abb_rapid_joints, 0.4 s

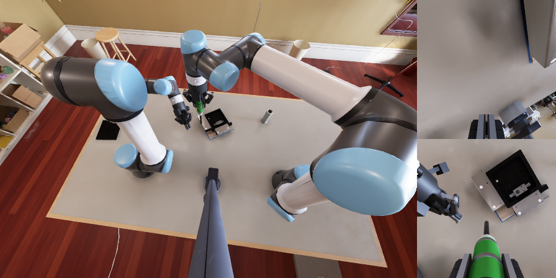R joints 51 10 84 94 91 51, 318 101 317, 2 0 -100, 0 -100 0, 31. L joints -1 10 125 89 66 -16, 326 193 80, -64 -43 -63, 12 -87 47, 2. Camera -100 7 842, 42 5 -91, 12 -99 0
T_ROB_R: MoveAbsJ [50.8,10.0,83.7,94.2,91.0,51.0], vmax, fine, tool0;
T_ROB_R: g_MoveTo 31.1;
T_ROB_L: MoveAbsJ [-1.4,9.9,125.3,89.0,65.6,-15.8], vmax, fine, tool0;
T_ROB_L: g_MoveTo 1.8;

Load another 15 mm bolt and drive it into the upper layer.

T_ROB_R: MoveAbsJ [53.9,16.9,75.9,93.5,90.8,54.1], vmax, fine, tool0;
T_ROB_R: g_MoveTo 0.3;
T_ROB_L: MoveAbsJ [-10.5,17.8,125.0,77.6,55.9,-3.4], vmax, fine, tool0;
T_ROB_L: g_MoveTo 0.6;
